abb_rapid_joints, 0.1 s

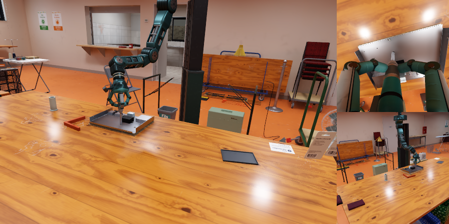R joints -45 21 69 36 -72 114, 351 363 117, -1 -1 -100, 27 -96 0, 24, tips 0 -21 135, 17 10 134, -18 10 134. Torso joints 815. Base. Camera 231 1474 494, -12 -93 -34, -99 11 5
MoveAbsJ [-45.4,21.0,68.9,36.3,-72.0,114.0], vmax, fine, tool0;
g_MoveTo 24.5;
Set_thumb [0.0,-21.2,134.7];
Set_index [17.2,9.9,133.9];
Set_middle [-17.8,10.3,133.6];
Set_torso [815.4];
Set_base [0.0,0.0,0.0];

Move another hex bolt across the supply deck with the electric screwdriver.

MoveAbsJ [-45.1,20.8,71.8,36.2,-74.3,115.4], vmax, fine, tool0;
g_MoveTo 8.9;
Set_thumb [0.0,-9.2,126.8];
Set_index [6.9,14.7,131.2];
Set_middle [-1.8,-7.7,114.5];
Set_base [0.2,0.0,0.0];
